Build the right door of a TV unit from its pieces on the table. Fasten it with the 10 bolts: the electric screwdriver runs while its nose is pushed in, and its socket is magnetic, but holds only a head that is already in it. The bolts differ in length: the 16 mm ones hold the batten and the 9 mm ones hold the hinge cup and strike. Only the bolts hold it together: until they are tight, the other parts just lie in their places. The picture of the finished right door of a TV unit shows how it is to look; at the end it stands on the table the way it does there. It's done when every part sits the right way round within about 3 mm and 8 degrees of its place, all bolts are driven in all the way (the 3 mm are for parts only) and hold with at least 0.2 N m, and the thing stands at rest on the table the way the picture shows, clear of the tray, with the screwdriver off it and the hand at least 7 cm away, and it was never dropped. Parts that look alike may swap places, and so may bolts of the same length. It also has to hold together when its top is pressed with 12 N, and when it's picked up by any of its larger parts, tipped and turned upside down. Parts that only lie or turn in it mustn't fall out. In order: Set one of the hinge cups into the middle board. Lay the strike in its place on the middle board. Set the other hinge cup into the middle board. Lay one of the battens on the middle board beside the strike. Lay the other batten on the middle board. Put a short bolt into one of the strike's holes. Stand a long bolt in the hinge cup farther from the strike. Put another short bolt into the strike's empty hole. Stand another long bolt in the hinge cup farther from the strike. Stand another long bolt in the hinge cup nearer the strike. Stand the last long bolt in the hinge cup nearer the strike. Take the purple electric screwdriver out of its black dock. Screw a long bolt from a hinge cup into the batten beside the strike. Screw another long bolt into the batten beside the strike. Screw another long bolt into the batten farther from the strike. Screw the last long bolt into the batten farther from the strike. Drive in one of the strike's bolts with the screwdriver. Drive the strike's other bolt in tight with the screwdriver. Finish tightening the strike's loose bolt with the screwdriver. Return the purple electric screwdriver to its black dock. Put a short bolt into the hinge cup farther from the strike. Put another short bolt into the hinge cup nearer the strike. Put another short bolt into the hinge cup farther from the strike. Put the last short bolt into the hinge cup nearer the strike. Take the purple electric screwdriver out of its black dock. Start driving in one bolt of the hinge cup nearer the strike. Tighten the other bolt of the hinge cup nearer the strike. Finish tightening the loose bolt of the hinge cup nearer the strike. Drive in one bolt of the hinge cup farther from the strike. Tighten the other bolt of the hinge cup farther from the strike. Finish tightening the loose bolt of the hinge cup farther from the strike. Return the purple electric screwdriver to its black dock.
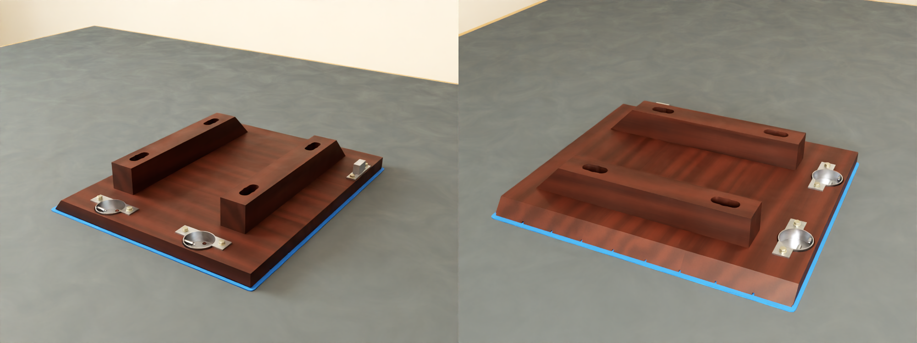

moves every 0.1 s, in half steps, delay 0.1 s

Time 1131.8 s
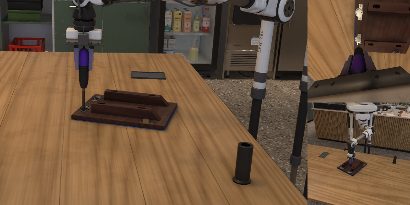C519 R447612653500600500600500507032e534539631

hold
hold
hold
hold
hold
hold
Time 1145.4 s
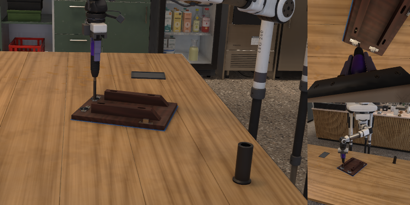C519 R454610682500600501540501408032e531540635

hold
hold
hold
hold
hold
hold
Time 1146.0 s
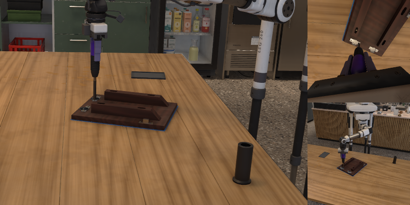C519 R454610682500600501540501409032e531540635

R500504500
R500508500
R500510500
hold
R500508500
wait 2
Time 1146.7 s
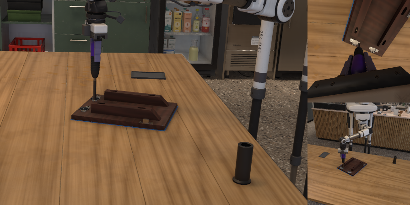C519 R454611682499600501540501409032e531540635

hold
hold
hold
hold
hold
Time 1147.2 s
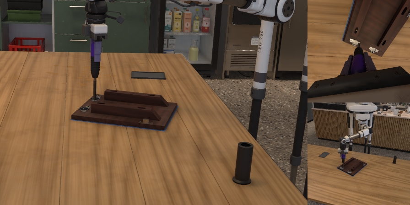C519 R454611682499600501540501409032e531540635

hold
hold
hold
hold
hold
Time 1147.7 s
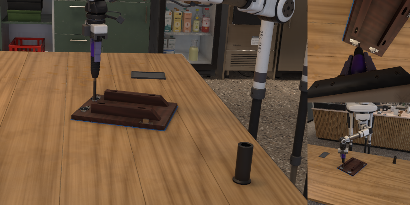C519 R454611682499600501540501409032e531540635

hold
hold
hold
R500500500
R500498500
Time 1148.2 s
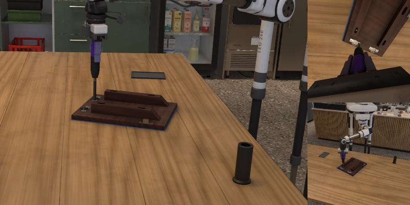C519 R454611682499600501540501409032e531541635

R500498500
hold
hold
hold
hold
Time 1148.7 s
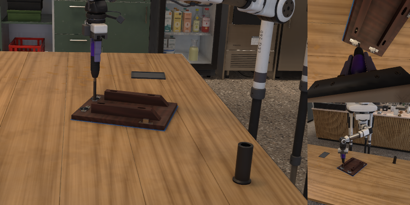C519 R454611682500600500540501409032e531540635

hold
hold
hold
hold
hold
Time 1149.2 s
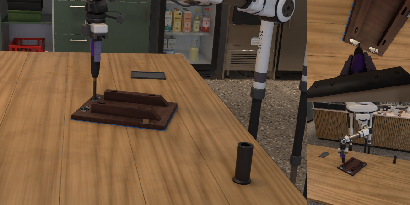C519 R454611682500600500540501409032e531540635

hold
hold
hold
hold
hold
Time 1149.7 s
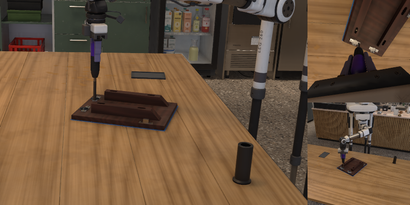C519 R454611682500600500540501409032e531540635

hold
hold
hold
hold
hold
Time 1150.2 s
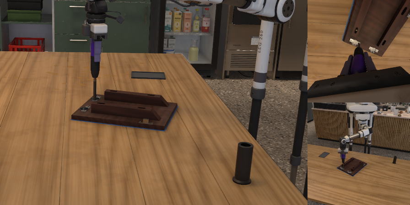C519 R454611682500600500540501409032e531540635

hold
hold
hold
hold
hold
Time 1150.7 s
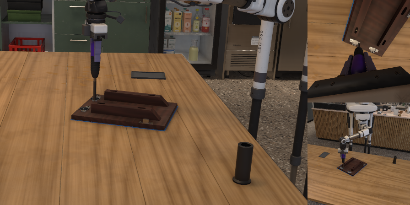C519 R454611682500600500540501409032e531540635

hold
hold
hold
hold
hold
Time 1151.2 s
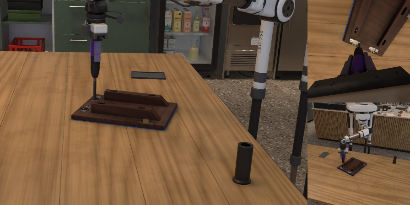C519 R454611682500600500540501409032e531540635

hold
hold
hold
hold
hold
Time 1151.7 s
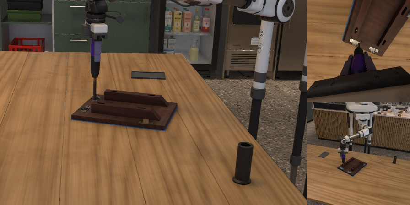C519 R454611682500600500540501409032e531540635

hold
hold
hold
hold
hold
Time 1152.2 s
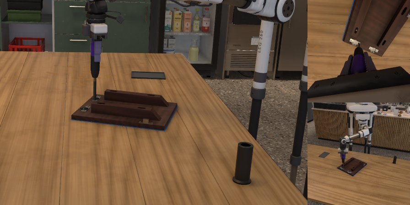C519 R454611682500600500540501409032e531540635

hold
hold
hold
hold
hold
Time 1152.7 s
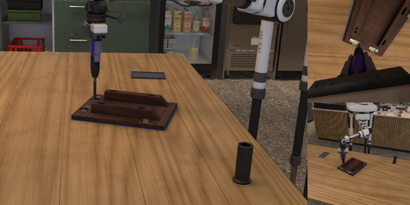C519 R454611682500600500540501409032e531540635

hold
hold
hold
hold
hold
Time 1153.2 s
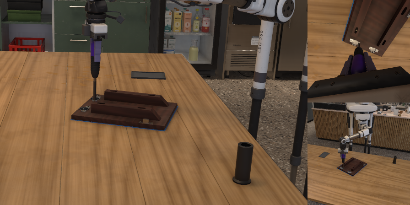C519 R454611682500600500540501409032e531540635

hold
hold
hold
hold
R500498500
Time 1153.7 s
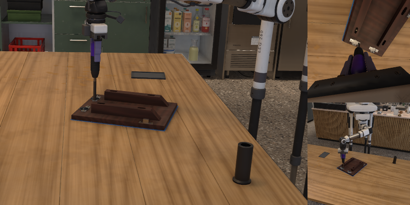C519 R454611682500600500540501409032e531540635

R500490500
R502482500
R502468500500502500500
R504466502500508500500
R504472510500520500500
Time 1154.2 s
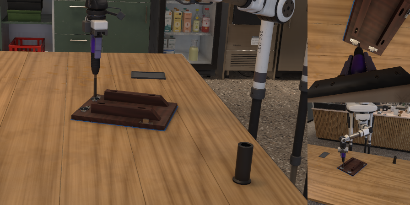C519 R454607682500600500539500408032e531539635

R504482520500532500500
R505488526500538500500
R507490524500538500500
R509492524500538500500
R508492522500538500500
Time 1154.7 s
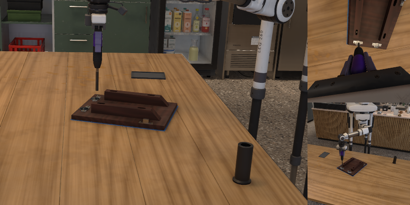C519 R456603687500600500511500401032e531537636

R509494524500538500500
R506498520502534500500
R504508514500524500500
R504514508500514500500
hold
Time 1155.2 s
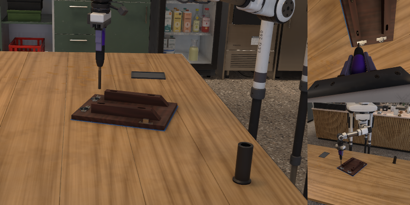C519 R457604691500600500483500402032e530538637

R502502500
R500498500500500500500
hold
hold
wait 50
R500490500
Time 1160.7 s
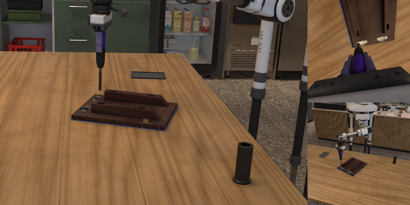C519 R458605692500600501481501402032e530539637

R500478498
R500466498
R500462500
R500468502
hold
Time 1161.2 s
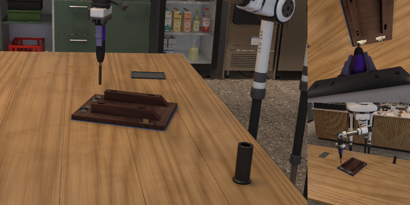C519 R458598692500600501481501402032e530536637

hold
hold
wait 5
B500498500
B501491501
R500498500 B503481501
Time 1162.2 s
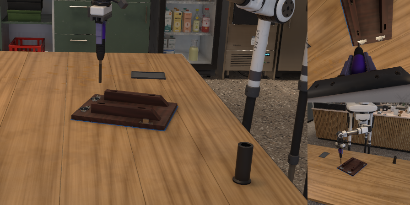C519 R458597692500600501481501402032e530535638

B505472502
B505469502
B504472502
B503480501
B501490501
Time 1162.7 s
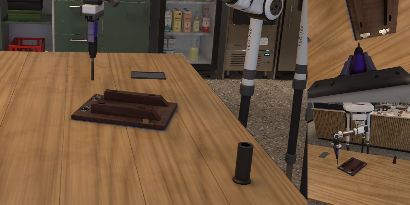C519 R449598701500600501482501402032e522535647

hold
hold
hold
hold
hold
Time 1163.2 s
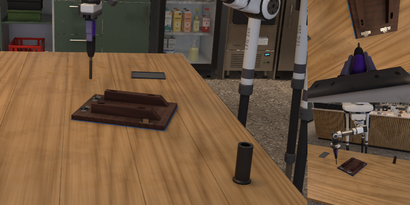C519 R448597702500600501482501402032e521535648

hold
hold
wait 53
R506500494
R514504486
R525508475
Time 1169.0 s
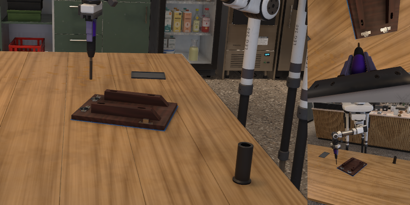C519 R449598701500600501482501402032e521535648

R533512467
R537516463500502500500
R533518465
R523520475
R510520490
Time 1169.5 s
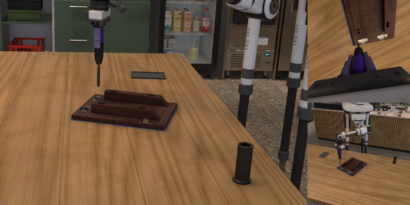C519 R457602693499600501481500402032e528535639

R502514498
hold
hold
hold
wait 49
R496498500500500498500
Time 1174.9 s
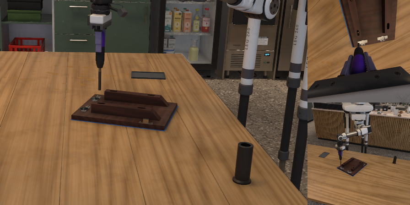C519 R457605692500600501481501402032e529537637

R486502498500500490500
R474508499500500482500
R464512501499500476500
R460514501499500474500
R458516501501500472500
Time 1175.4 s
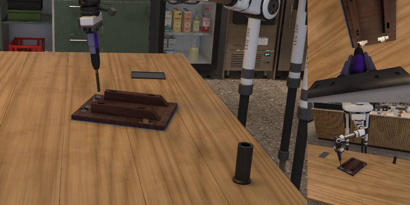C519 R451607692514599501481503402032e522540645

R464518499499500476500
R474516499500500482500
R486512498500500490500
R496504498500500496500
hold
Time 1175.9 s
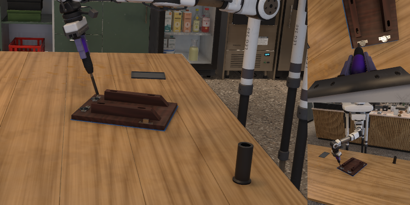C519 R444611692530595501482507402032e512548661

R500498500
hold
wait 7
R500500500
hold
R500500500
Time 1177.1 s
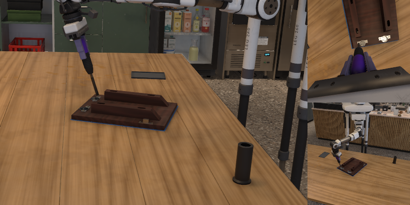C519 R444611692530595501482507402032e511548662

hold
R500500500
R500500500500498498500
R500500502496492498500
R500500502494482500500
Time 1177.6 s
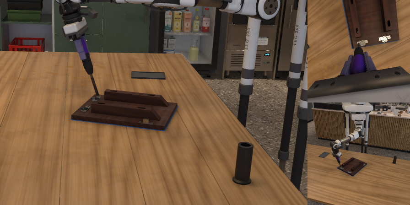C519 R444611692531595501483507402032e511549662

R500498502490470500500
R500500500486456500500
R500500502482446500500
R500500502480438500500
R500500502476430501500
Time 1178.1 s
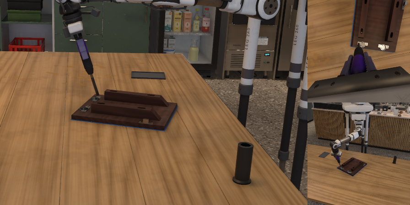C519 R444611693531595501519494402032e511548663

R500500500474424501500
R500498500474420501500
R500498500474418501500
R500498500474416501500
R500498500472416501500
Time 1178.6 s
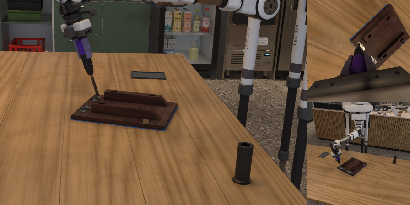C519 R444612693531595500577475441032e511546663

R500498500472416501500
R498498500476426501500
R498498500486456500500
hold
R500498500
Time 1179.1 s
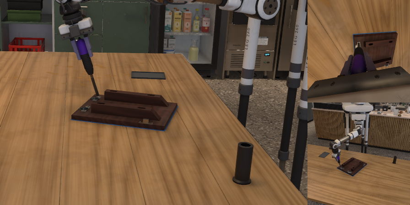C519 R444612693531595500595469498032e511544664

hold
hold
hold
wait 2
R502496500500500504500
R510494500500500510500
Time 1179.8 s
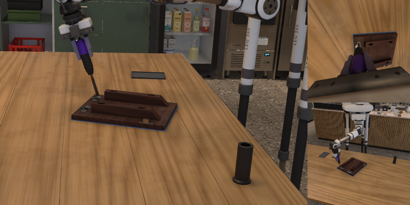C519 R444612693531595500595469498032e511544664

R516490500498500514500
R518490500500500516500
R516490500500500514500
R516492500500500514500
R516492502500500514500
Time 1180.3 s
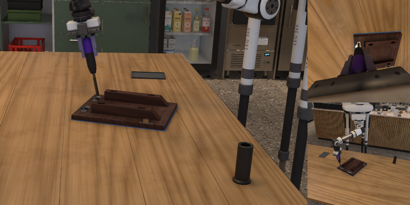C519 R448610693519598500598481498032e517538654

R518494502500500516500
R518494500500500516500
R518496500500500514500
R518496500500500514500
R518496500498500514500
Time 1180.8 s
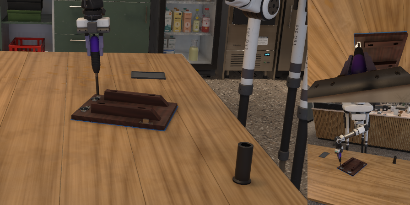C519 R453609693506600500600494498032e524532646

R514496500500500512500
R506496500500500506500
hold
hold
hold
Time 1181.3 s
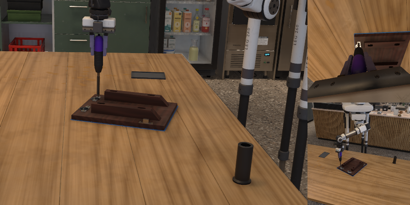C519 R455609693500600500600500498032e528529642

hold
hold
hold
hold
hold
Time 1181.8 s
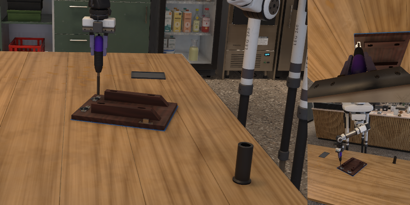C519 R455609693500600500600500498032e528529642

hold
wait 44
R500500498
hold
R502502500
R502502500
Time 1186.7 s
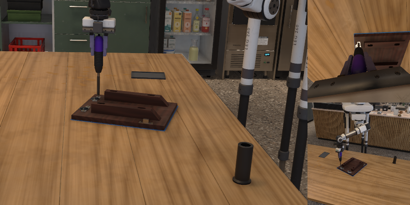C519 R455609693500600500600500498032e528529642

R502502500
R500500500
R500502500
hold
R500500500
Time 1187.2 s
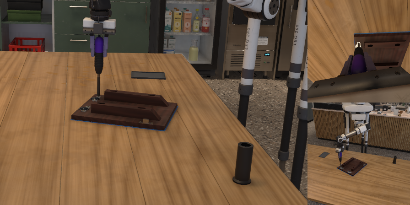C519 R456610693500600500600500498032e528529642

R500502500
R500504500
R500498500
hold
hold
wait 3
